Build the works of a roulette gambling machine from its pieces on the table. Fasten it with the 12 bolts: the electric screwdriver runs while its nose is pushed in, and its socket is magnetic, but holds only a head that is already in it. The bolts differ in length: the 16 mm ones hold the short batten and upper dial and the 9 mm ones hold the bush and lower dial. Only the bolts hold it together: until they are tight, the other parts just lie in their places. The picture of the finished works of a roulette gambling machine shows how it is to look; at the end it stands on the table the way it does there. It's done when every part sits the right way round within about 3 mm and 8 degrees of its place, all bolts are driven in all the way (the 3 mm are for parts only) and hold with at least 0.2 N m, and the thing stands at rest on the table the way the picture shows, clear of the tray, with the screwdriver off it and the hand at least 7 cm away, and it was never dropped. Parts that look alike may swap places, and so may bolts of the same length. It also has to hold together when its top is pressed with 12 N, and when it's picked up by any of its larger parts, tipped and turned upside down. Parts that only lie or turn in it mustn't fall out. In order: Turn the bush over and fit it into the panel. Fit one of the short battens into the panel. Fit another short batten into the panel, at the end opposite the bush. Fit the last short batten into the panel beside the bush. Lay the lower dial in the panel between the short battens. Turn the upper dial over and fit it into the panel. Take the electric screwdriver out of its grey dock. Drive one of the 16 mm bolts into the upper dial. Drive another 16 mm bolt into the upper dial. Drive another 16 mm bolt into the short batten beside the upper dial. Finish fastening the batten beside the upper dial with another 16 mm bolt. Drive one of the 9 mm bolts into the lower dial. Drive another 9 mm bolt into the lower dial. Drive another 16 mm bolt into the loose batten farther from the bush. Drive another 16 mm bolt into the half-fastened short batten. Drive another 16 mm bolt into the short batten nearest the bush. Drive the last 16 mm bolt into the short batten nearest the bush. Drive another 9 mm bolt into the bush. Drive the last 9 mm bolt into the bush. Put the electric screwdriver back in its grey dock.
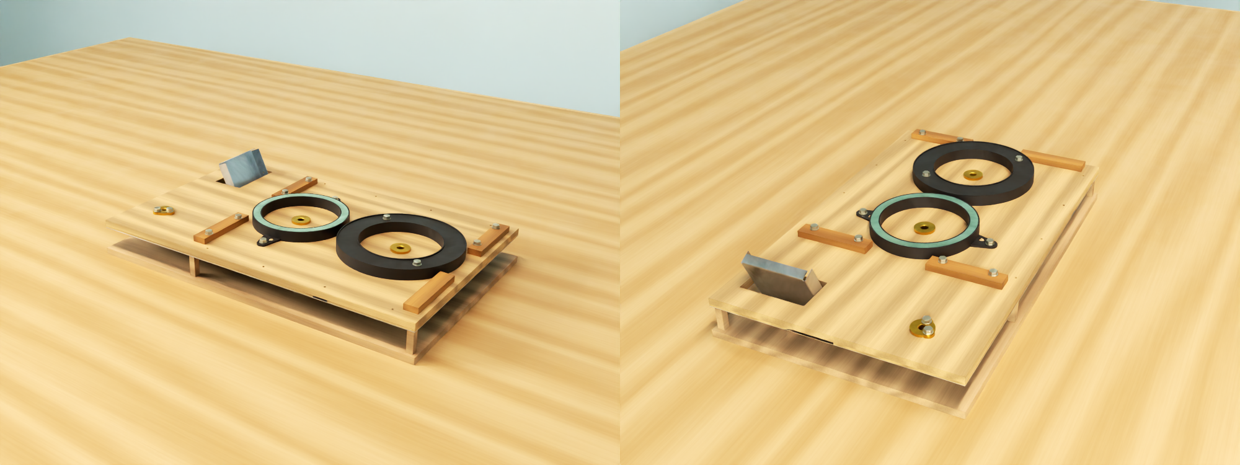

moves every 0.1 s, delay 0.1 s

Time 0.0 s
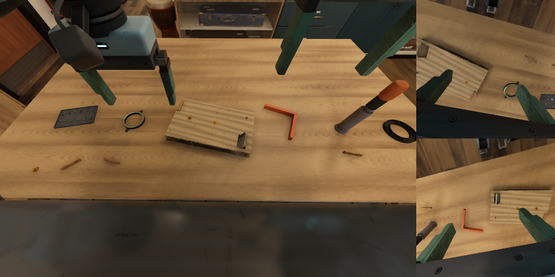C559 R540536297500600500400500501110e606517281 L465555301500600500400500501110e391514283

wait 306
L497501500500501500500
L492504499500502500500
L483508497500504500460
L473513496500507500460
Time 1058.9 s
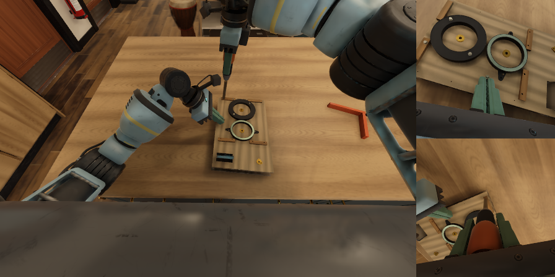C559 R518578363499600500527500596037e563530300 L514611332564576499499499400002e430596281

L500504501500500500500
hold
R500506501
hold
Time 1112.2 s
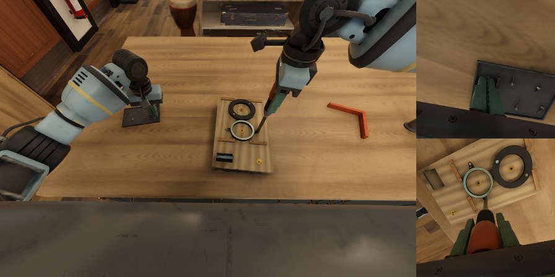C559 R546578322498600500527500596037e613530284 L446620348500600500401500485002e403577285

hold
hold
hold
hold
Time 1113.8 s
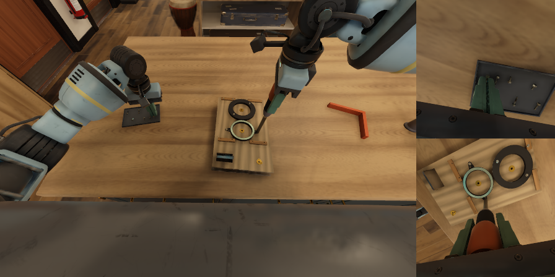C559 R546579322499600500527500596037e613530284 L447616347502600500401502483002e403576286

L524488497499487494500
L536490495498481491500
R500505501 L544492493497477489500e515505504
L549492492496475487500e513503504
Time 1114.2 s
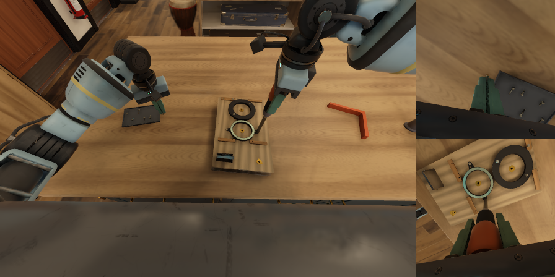C559 R546579322499600500527500596037e613530284 L465611345516599499413514453002e408578287

L551492492494474487500
L552494492493474486500
L552494493492474486500
R500505500 L552492494490474487500
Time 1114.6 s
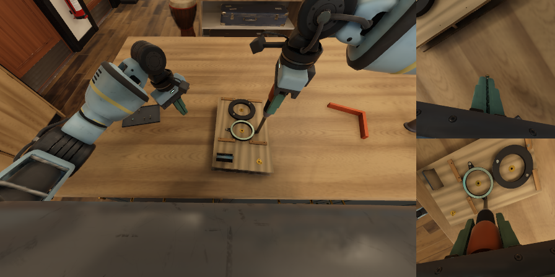C559 R545579322499600500527500596037e613530284 L485608341534594499438522425002e418583288

L551492495489475487500e527510500
R500505501 L551493494488475487500
L551494494487476487500
L550497495487478487500
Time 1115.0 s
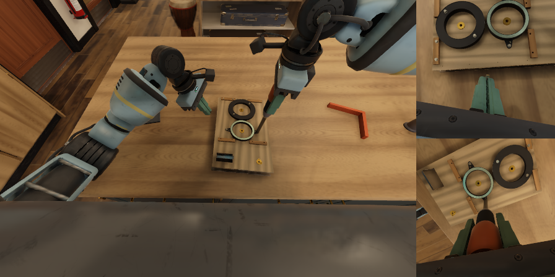C559 R545579322499600500527500596037e613530284 L507605339552585499474514404002e431588287

L544501496488481489500
L535506496490485491500
L523510497493490494500
L511514498496495497500
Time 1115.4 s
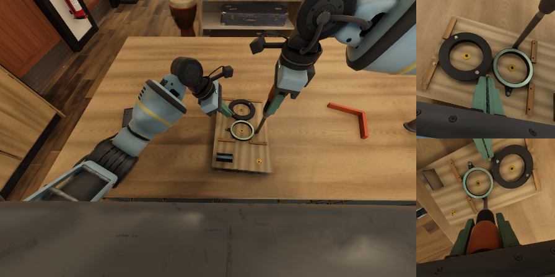C559 R545579322499600500527500596037e613530284 L523607337563577499498501400002e441593284

L504513498
L501510498
L500506499
L500504500
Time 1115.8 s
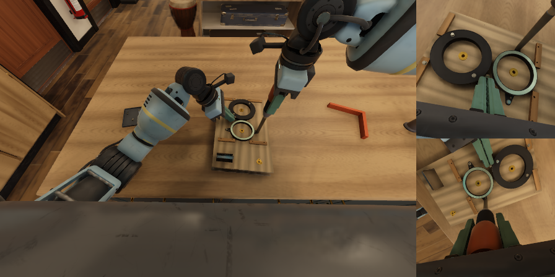C559 R545579322499600500527500596037e613530284 L524611336564576500500500400002e441595282

L500505500
hold
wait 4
R500502501
R500497502
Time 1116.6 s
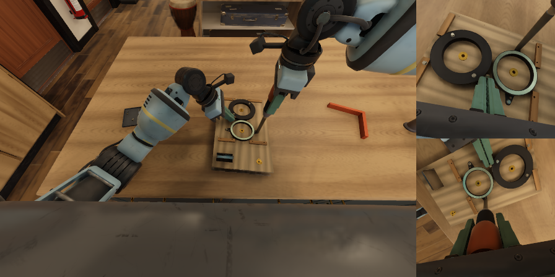C559 R545579322499600500527500596037e613530284 L524611336565576500500500400002e441595282

R499494502
R499492501
R499491500
R500495500
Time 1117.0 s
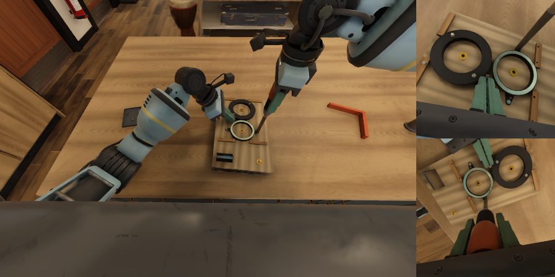C559 R545576323498600501527500596037e613529284 L524611336565576499499500400002e441595282

hold
hold
hold
hold
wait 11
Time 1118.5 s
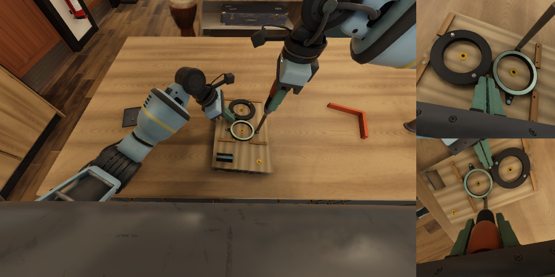C559 R545576323498600501527500596037e613529284 L524611336565576500499500400002e441595282

hold
hold
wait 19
R500498500 L499503500
R499495501 L499499500
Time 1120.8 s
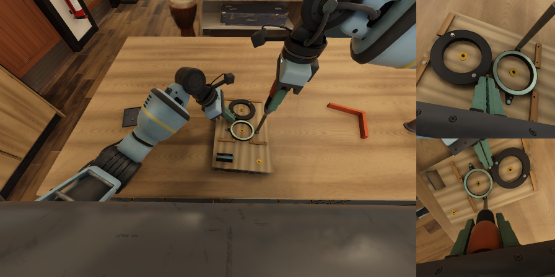C559 R545576323498600501527500596037e613529284 L524611336565576499499500400002e441595282

R495489502 L499495500
R488483503 L499491500500500500500
R479479506 L497489499499501497500
R469476510 L493486499498504493500
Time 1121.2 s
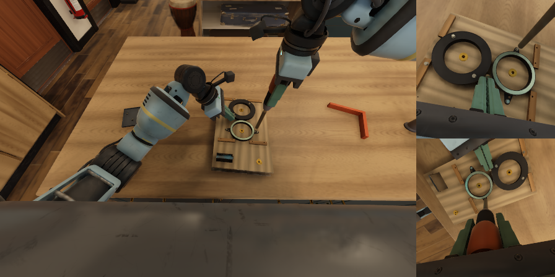C559 R540569324498600500527500596037e608526287 L523607336565576499499499400002e441594282

R462473513 L486484499497507487500
R459473513 L480482499495510480500
R457473513501500501500 L474483498494513474500
R457473515e456482510 L470484499494514470500
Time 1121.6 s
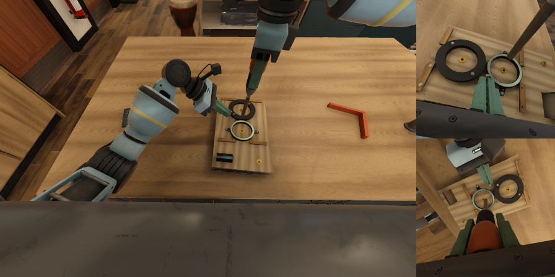C559 R525559329498600500527500596037e590519294 L517601335580558486486495401002e436596280

R459475515 L469484500494514470500e497504497
R461478514 L472484500495512473500
R466486511 L478488499496509479500
R474490507 L485490501497506486500
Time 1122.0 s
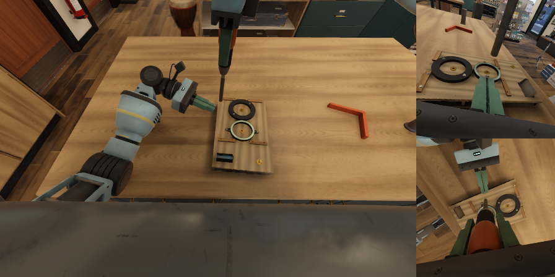C559 R507549335498600500527500596037e570514296 L504594335592519467467498406002e435597280

R485499503 L492497500498503492500
R494503501e496498500
R499504500500500501500 L500500499e500500500
hold
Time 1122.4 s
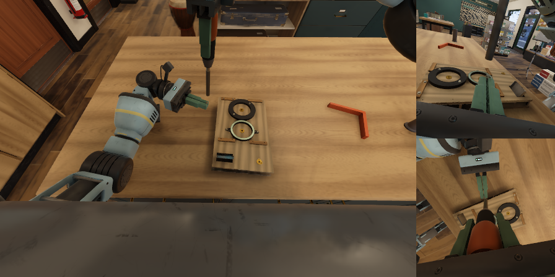C559 R501549336498600501527500596037e566513296 L501592335592508463463500407002e436596281

R500501500
hold
hold
hold
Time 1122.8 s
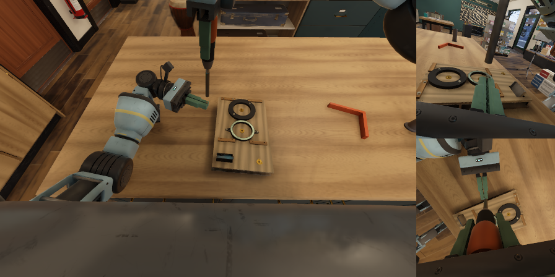C559 R501550336497600501527500596037e566514296 L501592335592509463463500407002e435596281

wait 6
L500498501
L500497501500501500500
L501495501
L501494501
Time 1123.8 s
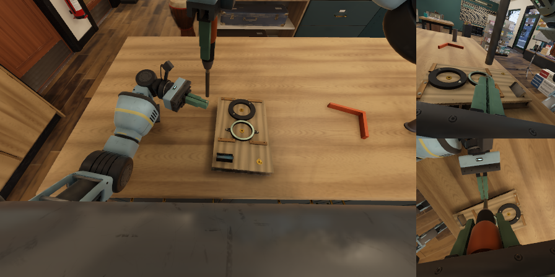C559 R501550336497600501527500596037e566514296 L501591336592509462462500408002e436595281

L501493502
L501494502
L501495501
L500496501
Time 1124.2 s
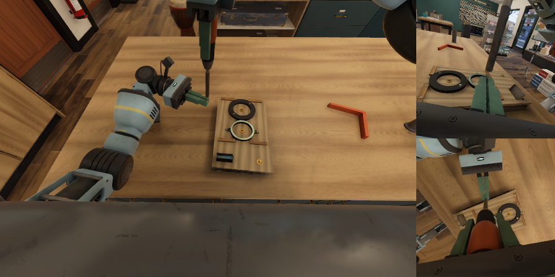C559 R501550336497600501527500596037e566514296 L501589336592509462462500408002e436594282

hold
hold
L500500500
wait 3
L500498500
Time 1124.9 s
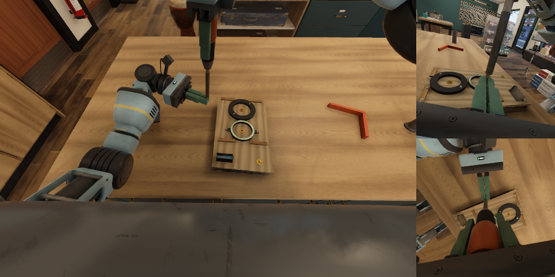C559 R501550336497600501527500596037e566514296 L501588337592509462462500408002e436594283

L500496499
L500494499
L500493499
L500491500
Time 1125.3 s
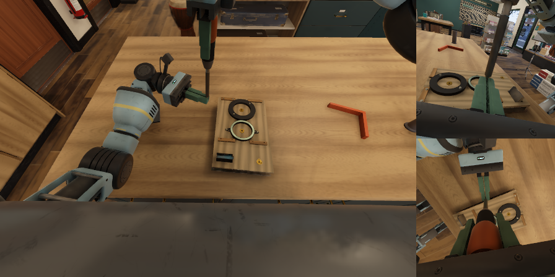C559 R501549336497600501527500596037e566514296 L501586336592509462462499408002e436594283

R500502500 L500490501
L500492501
hold
L501499500
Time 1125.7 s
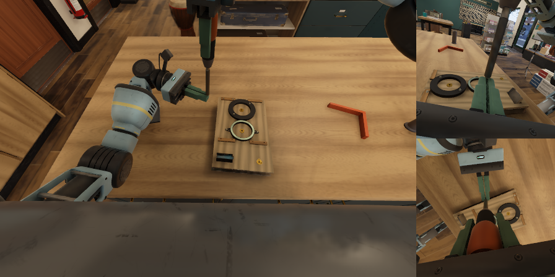C559 R501549336497600501527500596037e566514296 L501584337592510462462500408002e436593283

L501504500
L501504500
hold
hold
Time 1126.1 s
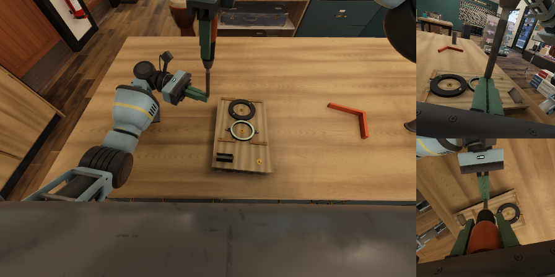C559 R501549337498600501527500596037e566514296 L501585337592509462462500408001e436593283

L500500499
hold
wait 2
L500500500500500500515
L500500500500500500510
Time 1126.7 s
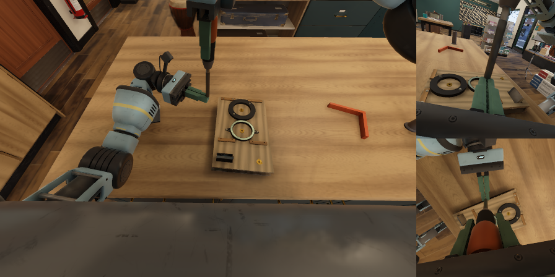C559 R501549336497600501527500596037e566514296 L501586336592509462462500408001e436594283

hold
hold
R500499500
R500497500 L497499501
R500494499 L493498503
